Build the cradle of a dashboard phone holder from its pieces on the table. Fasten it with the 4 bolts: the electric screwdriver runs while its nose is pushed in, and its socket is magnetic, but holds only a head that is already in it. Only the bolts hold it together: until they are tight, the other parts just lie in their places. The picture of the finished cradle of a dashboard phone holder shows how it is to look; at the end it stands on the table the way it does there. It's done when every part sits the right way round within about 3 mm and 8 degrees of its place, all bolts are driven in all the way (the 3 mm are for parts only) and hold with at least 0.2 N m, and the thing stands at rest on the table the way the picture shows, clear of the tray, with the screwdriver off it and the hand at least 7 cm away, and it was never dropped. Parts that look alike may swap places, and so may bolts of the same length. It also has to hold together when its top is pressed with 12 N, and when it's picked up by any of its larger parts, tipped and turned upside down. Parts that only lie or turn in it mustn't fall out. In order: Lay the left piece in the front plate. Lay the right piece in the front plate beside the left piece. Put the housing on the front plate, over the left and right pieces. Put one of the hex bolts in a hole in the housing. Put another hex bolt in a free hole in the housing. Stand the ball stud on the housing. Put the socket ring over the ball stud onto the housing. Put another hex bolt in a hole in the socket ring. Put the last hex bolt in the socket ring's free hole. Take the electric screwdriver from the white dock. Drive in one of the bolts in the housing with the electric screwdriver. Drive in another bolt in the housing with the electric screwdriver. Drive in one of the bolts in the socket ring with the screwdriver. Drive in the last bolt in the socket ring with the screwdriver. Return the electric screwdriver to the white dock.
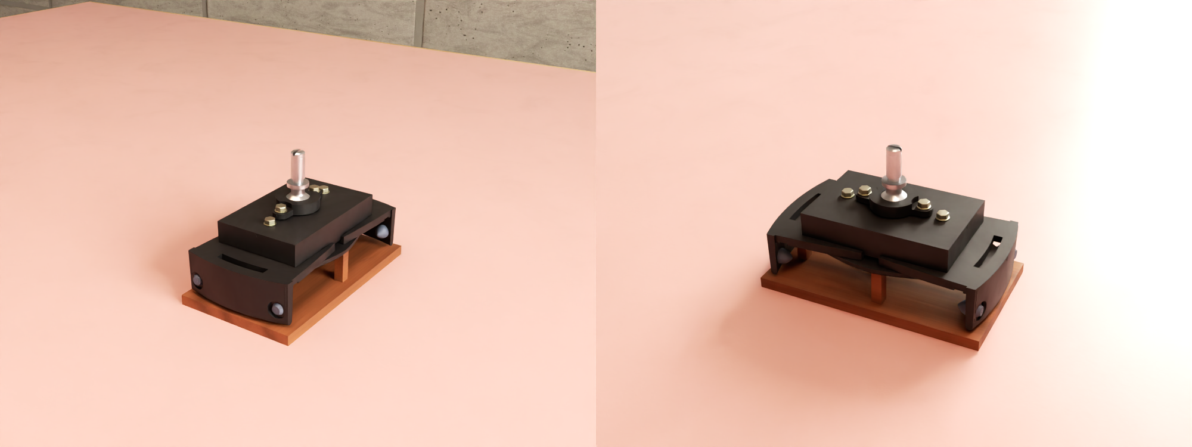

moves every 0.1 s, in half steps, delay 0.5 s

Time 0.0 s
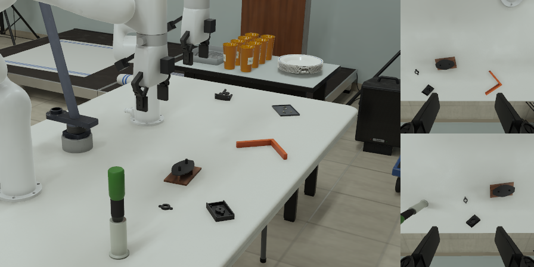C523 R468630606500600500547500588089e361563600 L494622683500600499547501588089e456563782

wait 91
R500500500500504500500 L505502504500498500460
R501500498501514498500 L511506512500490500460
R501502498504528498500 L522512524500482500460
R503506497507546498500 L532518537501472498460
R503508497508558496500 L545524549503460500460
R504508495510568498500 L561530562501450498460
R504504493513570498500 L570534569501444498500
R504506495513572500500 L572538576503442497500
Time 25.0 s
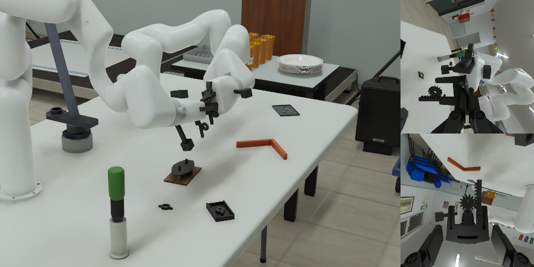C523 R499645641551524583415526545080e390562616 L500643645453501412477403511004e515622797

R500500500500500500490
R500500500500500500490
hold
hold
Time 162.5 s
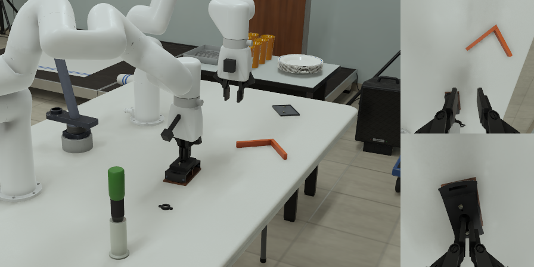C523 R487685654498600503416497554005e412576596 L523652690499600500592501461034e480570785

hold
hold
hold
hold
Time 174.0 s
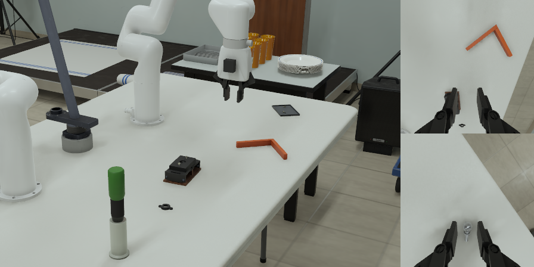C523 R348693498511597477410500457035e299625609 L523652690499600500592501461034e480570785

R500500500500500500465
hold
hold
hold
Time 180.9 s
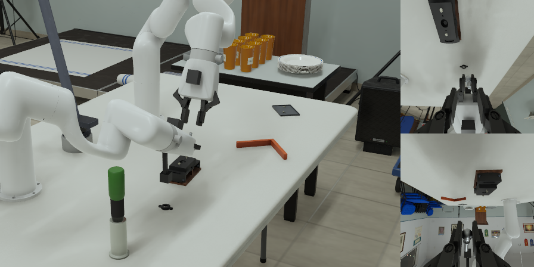C523 R489664617533550580408500539017e371600552 L492648627483591462592501461036e491574753

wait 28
L500500500499500502486
L500506494
L502516488500502506500
L500522484500504506500
L503526487
L496524489500502503500
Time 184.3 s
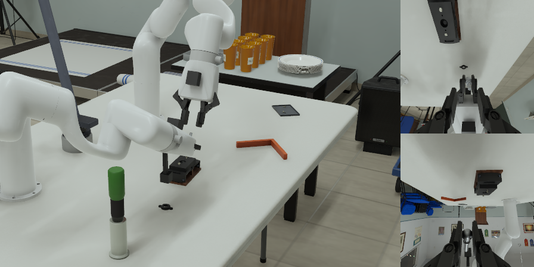C523 R489664617533550580408500539017e371600552 L492649627483591462592501461036e491574753

L495520490
L501516496
hold
hold
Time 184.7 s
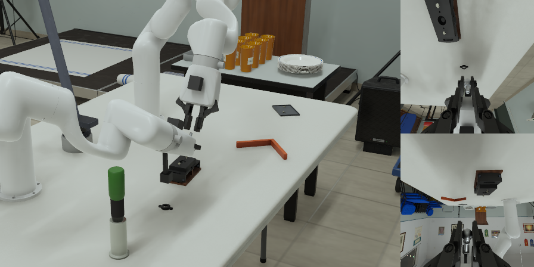C523 R489664617533550580408500539017e371600552 L493653624480591463591504459022e494577750

hold
L500500500500500500478
hold
hold
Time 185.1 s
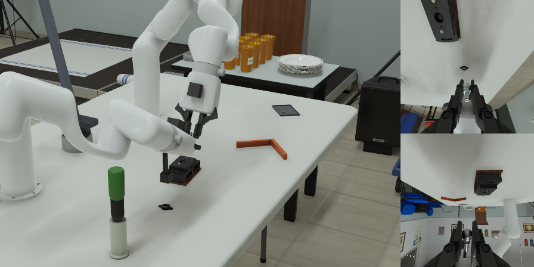C523 R489664617533550580408500539017e371600552 L492656623479590463591505459022e495579748

hold
hold
hold
hold
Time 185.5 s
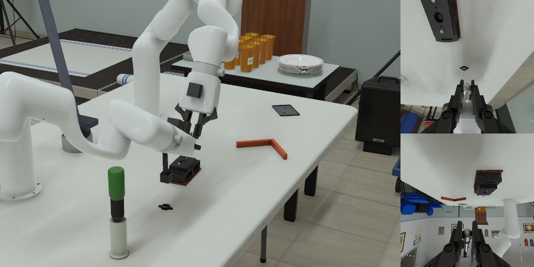C523 R489664617533550580408500539017e371600552 L492656623479590463591505459021e495579748

hold
hold
hold
hold
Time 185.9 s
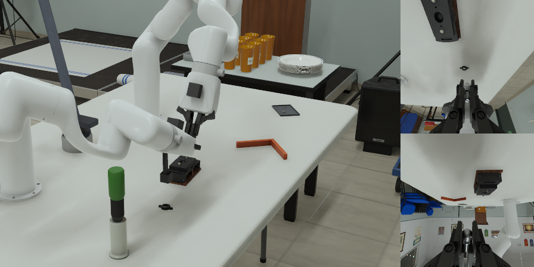C523 R489664617533550580408500538017e371600552 L492656623479590463591505459007e495579748

hold
hold
R500500500500500500515
hold
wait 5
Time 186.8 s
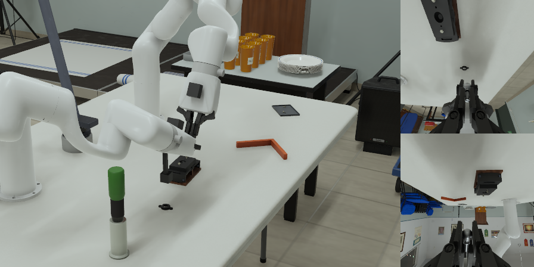C523 R489664617533550580408500538021e371600552 L492656623479590463591505459006e495579748

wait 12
R498498499
R496494489 L501494508501504496500
R491486477500500500514 L500488518502512491500
R484478460494498498500 L497494529503526484500
R477472452487492494500 L492510538507542477500
R479476456472482484500 L487526547510556472500
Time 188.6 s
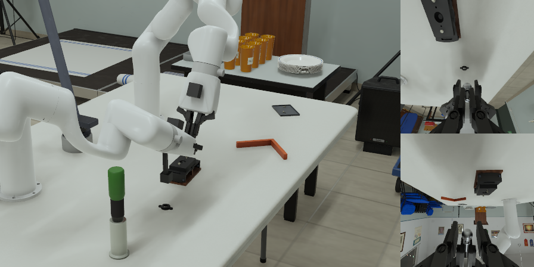C523 R489664617533550580408500538032e371600552 L492656623479590463591505459006e495579748

R480486470457470477500e483466523 L486530551513562469500
R483494480447462473500 L486534554514566470500
R484500479444460476500 L485532552516570472500
R484500481447456479500 L483534551519570474500
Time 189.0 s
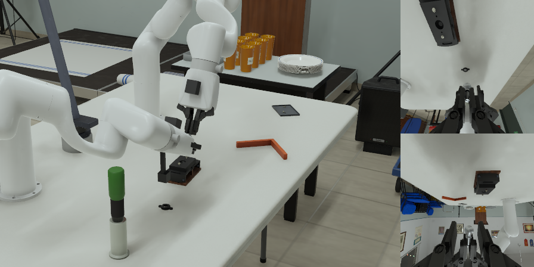C523 R487661612533551579407502538045e365598554 L492655627482592467585498448006e494577751

R484498481447452482500 L482536550519568477500e504504495
R484498481450450484500 L483540545520560483500
R484496481451448487500e509472523 L489544538516550487500
R483498480452446491500 L492542525512534492500
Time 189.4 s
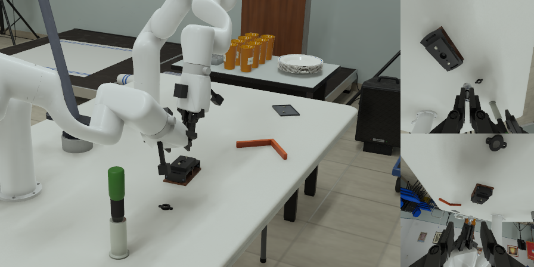C523 R483658606528569567404526514046e363590560 L488661637490598481553489416006e493576752

R484496481454446495500 L497536513505516497500
R483496483456442500500 L499520504501506498500
R483496483458442504500e522480521
R486496483461446506500
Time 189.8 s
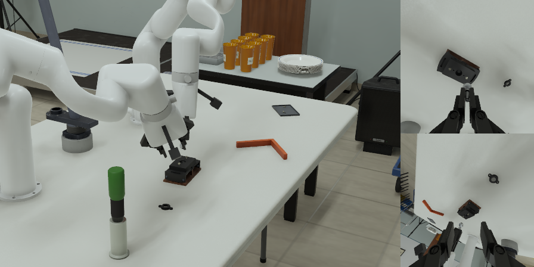C523 R479658602519586547412536470046e364583565 L485669647500600497508497400006e494577751

R488496487465452507500
R491498489475464508500
R494500492485476506500
R497500495492486504500
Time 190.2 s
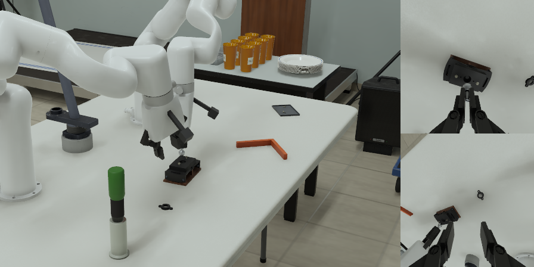C523 R476657598509597523433522429046e367578570 L484675650502600500496500400006e495578749

hold
hold
hold
hold
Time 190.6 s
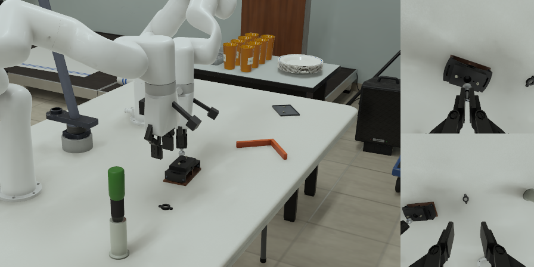C523 R474657596500600503457503410046e371575573 L484675650502600500496500400006e495578749

hold
hold
hold
hold
hold
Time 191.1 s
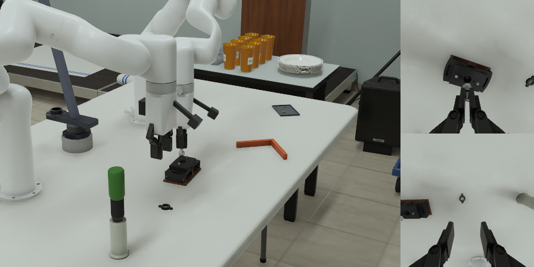C523 R473657595499600500461500408046e371575574 L484675650502600500497500400006e495578750

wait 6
L500502500
L500506500
L501510498500502500500
L501512498
L501512498
L500510500
L500510500
L501512498
L501512498
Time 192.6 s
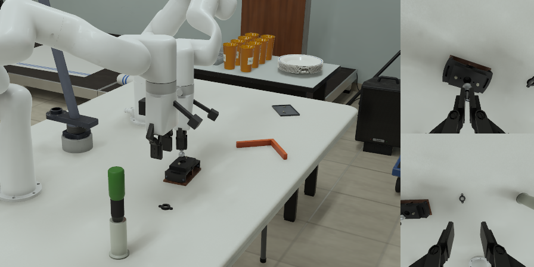C523 R473657595499600500461500408046e371575574 L485676650502600500496500400006e495578749

L503512500
L500510500
L500512500
L498508499
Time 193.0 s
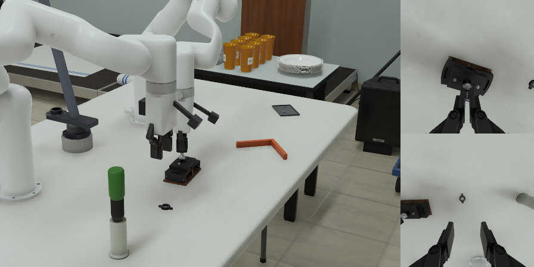C523 R473657595499600500461500408046e371575574 L485678649502600500496500400006e495579748

L500510500
L500508500
L500500500
hold
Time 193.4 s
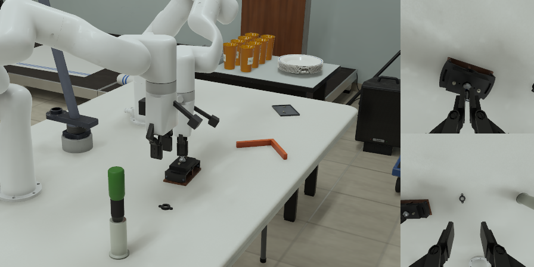C523 R473657595499600500461500408046e371575574 L485681649502600500496500400006e496580747

hold
hold
hold
hold
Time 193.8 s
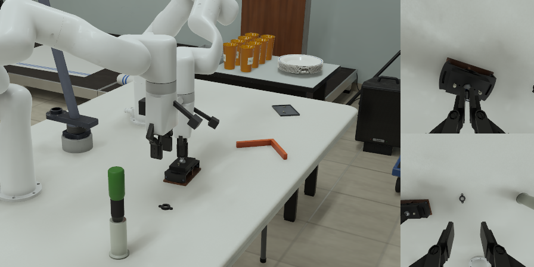C523 R473657595499600500461500408046e371575574 L485682649502600500496500400006e496580747

hold
hold
hold
hold
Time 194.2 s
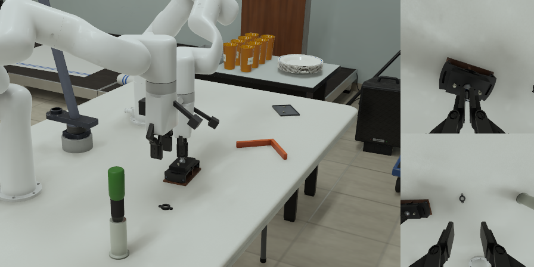C523 R473657595499600500461500408046e371575574 L485682649502600500496500400006e496580747

hold
hold
hold
hold
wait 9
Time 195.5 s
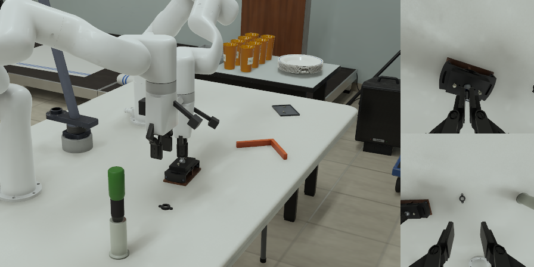C523 R473657595499600500461500408046e371575574 L485682649502600500496500400006e497580747

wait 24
L500500500501500498517
hold
hold
L500500500
hold
hold
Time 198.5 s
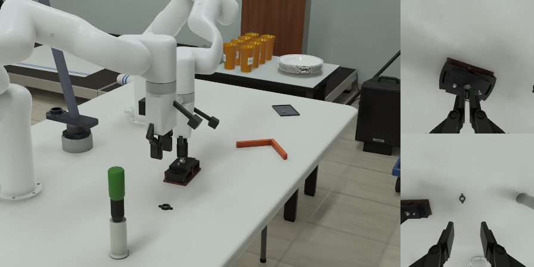C523 R473657595499600500461500408046e371575574 L485682649502600500496500400006e496580747

R500504500 L500496500
R500518503 L500484500
R502538507 L502466501500502500486
R504564511 L507450511
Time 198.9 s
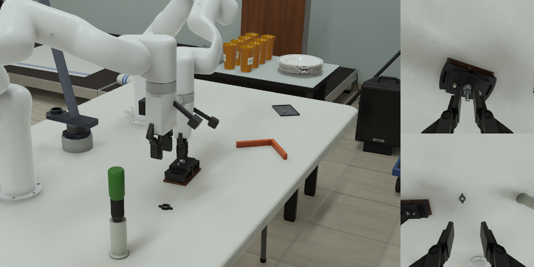C523 R473657595499600500461500408046e371575574 L485682649503600501496501400023e496580746

R507584514e537504497 L518444525498504499500
R507592514 L536468554498508499500
R507588514 L554492579498514499500e500488587
R504570511 L565510599498516499500
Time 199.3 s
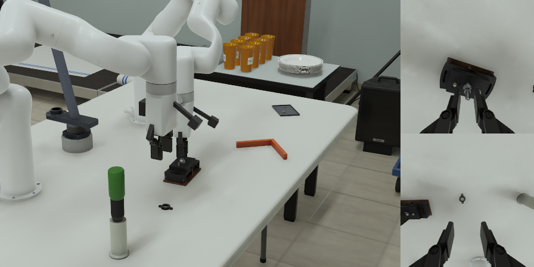C523 R473659596499600500461500408046e372575574 L485680649503600501496501400024e495579748

R504544508 L562510594497516497500e504506600
R502522504 L562512597497516497500
L567512598498516499500e498522605
L564510595500516497500
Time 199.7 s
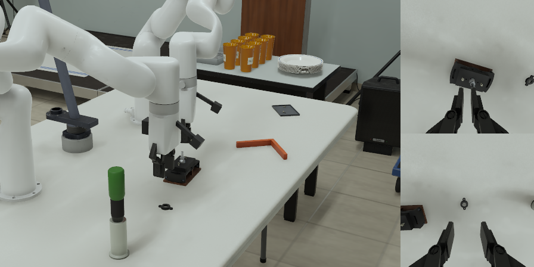C523 R475673598499600501461500408046e379575574 L488671654504600499492499400009e493575756

L567512598498516496500e484530599
L563512593498516496500
L567514598498516496500e472536592
L564510595498516496500
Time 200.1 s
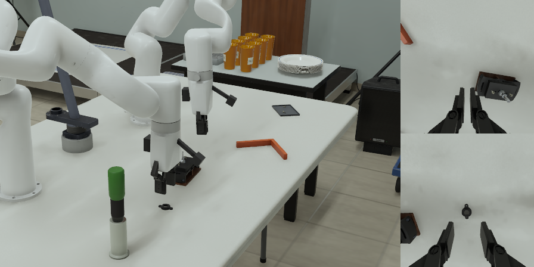C523 R475684600499600500461500408046e384577573 L501673674506600496481497402009e493576777

L567510601498516496500e457538582
L565508597498516496500
L562510594498516496500e454536564
L562512594498516496500
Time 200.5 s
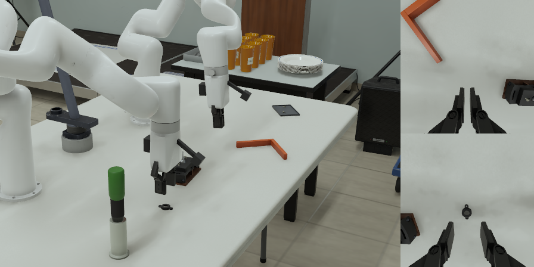C523 R475684599499600500461500408046e384577573 L514675694507600493470496405009e489581797

L565514599500514494500e455536551
L568512596500514494500
L566512592498516496500
L572510597497516495500e469534531
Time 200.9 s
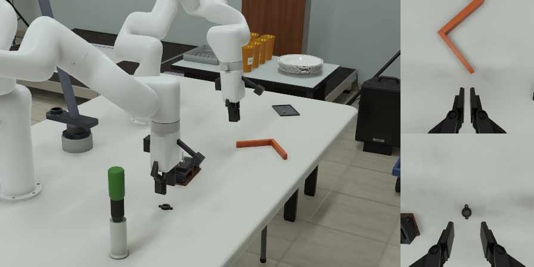C523 R475684599499600500461500408046e384577573 L528677714509599490458495409009e481589814

L565512594497516495500
L568512596500514494500e481534523
L566512592500516494500
L566510595500516494500
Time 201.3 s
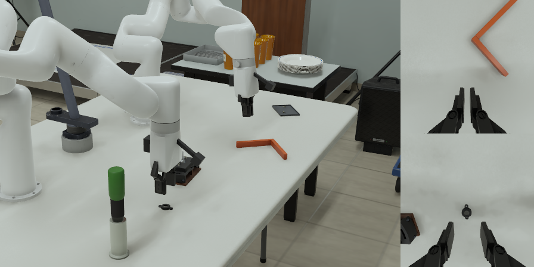C523 R475684599499600500461500408046e384577573 L542680736512598487447496415009e470597826

L564510595498516493500
L565510597498516493500e498534514
L564510598498514493500
L560508587500514494500
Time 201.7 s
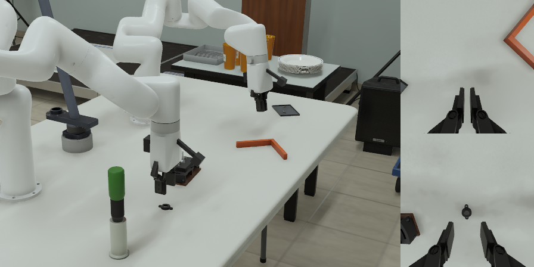C523 R475684599499600500461500408046e384577573 L556682755514598484437496422009e466605831

L553508574500512494500
L537506552501508496500e512522505
L524504536500504497500
L510500513
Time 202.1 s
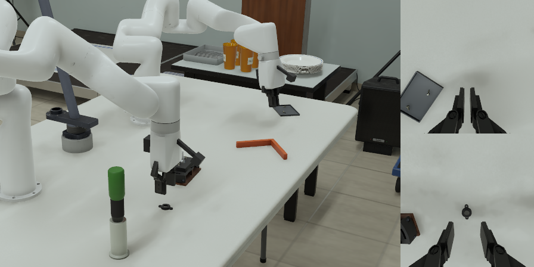C523 R475684599499600500461500408046e384577573 L569684775516597481429498430009e465611833

L503500505
hold
hold
hold
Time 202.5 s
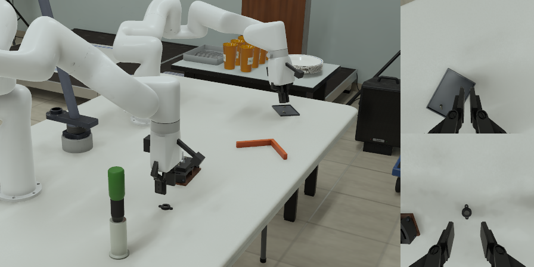C523 R475684599499600500461500408046e384577573 L578686788517596479424500435009e467615834

hold
hold
hold
hold
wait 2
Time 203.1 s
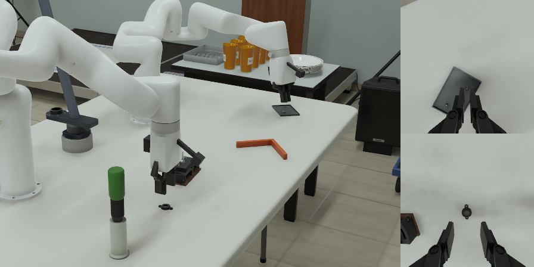C523 R475684599499600500461500408046e384577573 L579686790518596479424500436009e467616834

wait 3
R500500500500500500492
R500508500
R500520500500498500500
R499534502500496500500
R500544503500494500500
R500548503
R500544500
R500532497
R500522500
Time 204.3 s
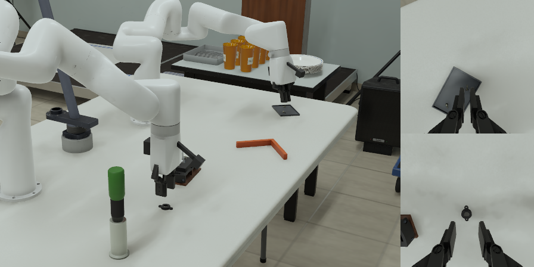C523 R475687599499600500462500407038e386578572 L579686790518596479424500436009e467616834

R500512500
hold
hold
hold
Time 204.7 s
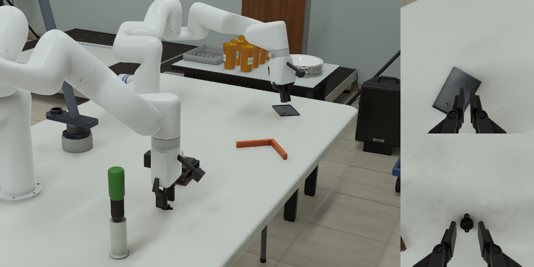C523 R475696600499600500464500407038e390580571 L579686790518596479424500436009e467616834

R500500500500498500462
hold
hold
hold
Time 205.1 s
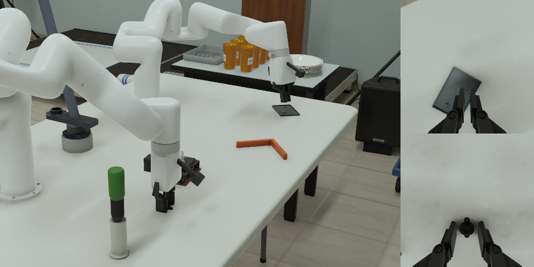C523 R475698600499600500464500407038e392581570 L579686790518596479424500436009e467616834

R500502500
hold
hold
hold
hold
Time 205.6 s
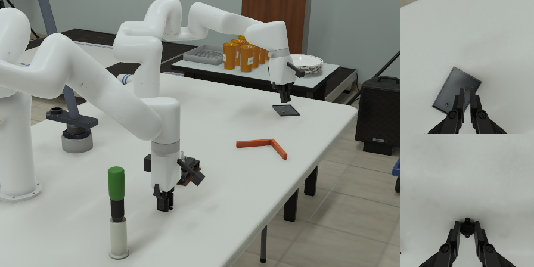C523 R475698600499600500465500406025e391581570 L579686790518596479424500436009e467616834

hold
hold
hold
hold
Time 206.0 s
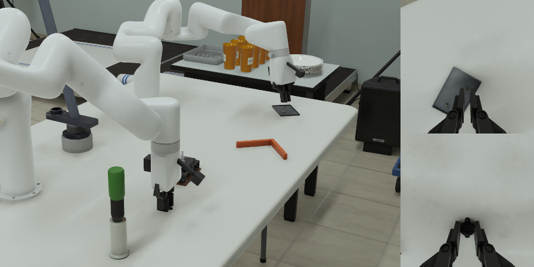C523 R475698600499600500465500406024e391581570 L579686790518596479424500436009e467616834

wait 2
R500492500
R500478500
R502456501500502500500
R500440503500504500500
R504438517500518500500
R506448539502536501500
R514458561502552501500e510476535
R517460569500562500500
R518464575500568500500
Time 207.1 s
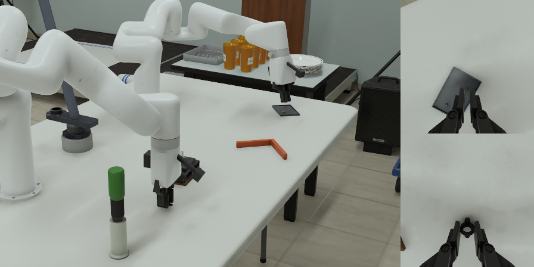C523 R475693600499600500464500407024e389580571 L579686790518596479424500436009e467616834

R517464579500568500500
R517464579500570500500
R515464578500568500500e513480556
R516468574500568500500
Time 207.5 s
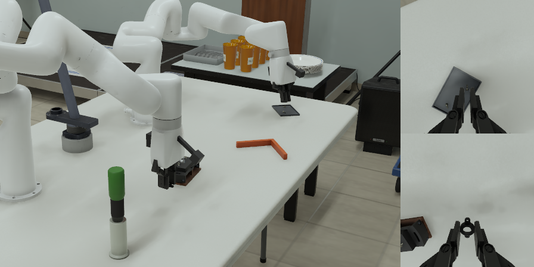C523 R477682606500600501444500417024e387574577 L579686790518596479424500436009e467616834

R515472575502570501500
R515482573500566500500
R515490573501566498500
R513504566500558500500
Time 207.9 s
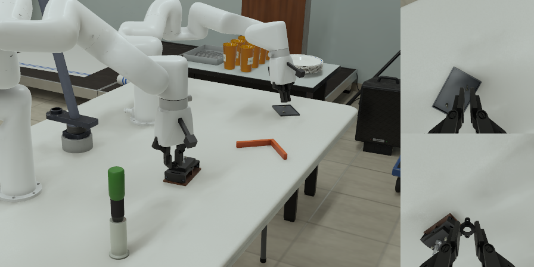C523 R481674624500600501409500458024e391567592 L579686790518596479424500436009e467616834

R513516553500548500500
R507526535500532500500
R505528519501516498500
R503520505
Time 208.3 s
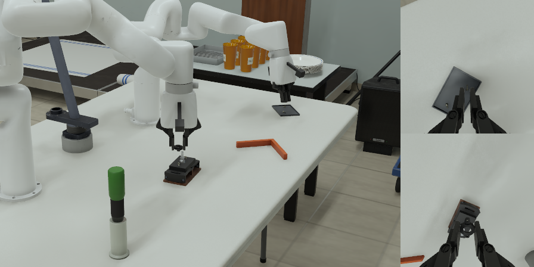C523 R484669639499600501400499505024e395565602 L579686790518596479424500436009e467616834

R499512502
R500500503500500497500
hold
hold
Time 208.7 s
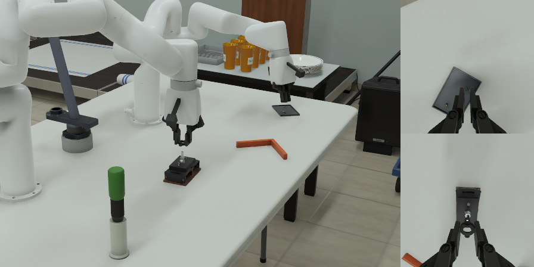C523 R486672649499600501406499533024e400567604 L579686790518596479424500436009e467616834

hold
hold
hold
hold
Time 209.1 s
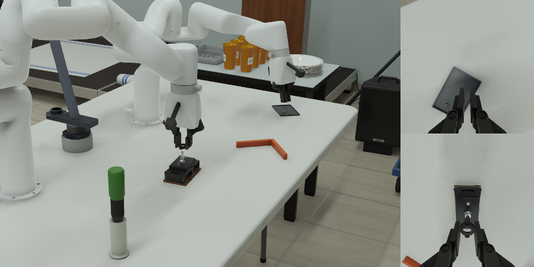C523 R486675650500600501406500535024e401568604 L579686790518596479424500436009e467616834

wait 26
R500506497
R498514496
R497522497500498500500
R499526502
R499526502
R498524499
